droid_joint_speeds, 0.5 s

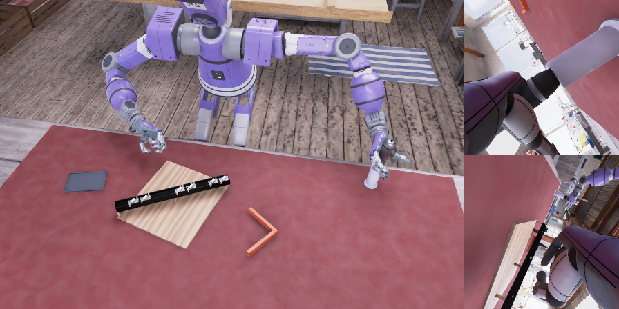R joints 21 60 -18 123 116 -17 -151, 467 -154 81, 93 26 -25, -27 96 0, 3, tips 17 34 106, 18 60 107, 7 43 74, -10 40 66. L joints 45 101 -73 76 -95 -52 117, 418 717 141, 69 72 -10, -72 70 5, 96, tips 15 12 123, 21 -104 125, 4 -106 125, -12 -107 122. Torso joints 356. Base. Camera 1408 366 1082, -70 -16 -70, -21 98 -1

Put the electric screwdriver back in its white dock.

[0.00, 0.00, 0.00, 0.00, 0.00, 0.00, 0.00, 0.97, 0.000, 0.000, 0.000, 0.000, 0.000, 0.000, 0.000, 0.000, 0.000, 0.000, 0.000, 0.000, -0.04, 0.25, -0.30, 0.50, 0.28, -0.32, -0.31, 0.00, 0.000, 0.000, 0.000, 0.000, 0.000, 0.000, 0.000, 0.000, 0.000, 0.000, 0.000, 0.000, 0.000, 0.000, 0.000, 0.000]
